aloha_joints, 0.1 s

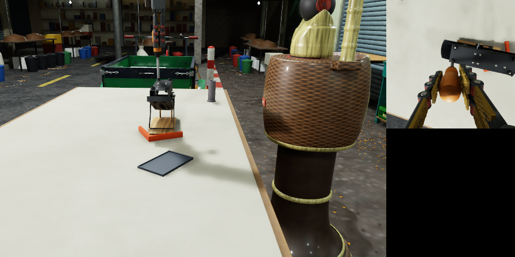R joints -4 22 14 93 -14 51 -1, 636 -11 333, 3 -19 -98, -24 95 -19, 36. Torso joints 301. Base. Camera 454 1289 400, 3 -95 -31, -100 -3 1
[-0.070, 0.377, 0.251, 1.625, -0.246, 0.885, -0.020, 0.27, 0.301, 0.000, 0.000, 0.000]

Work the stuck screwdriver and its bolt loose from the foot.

[-0.089, 0.381, 0.259, 1.629, -0.280, 0.880, 0.023, 0.15, 0.301, 0.000, 0.000, 0.000]
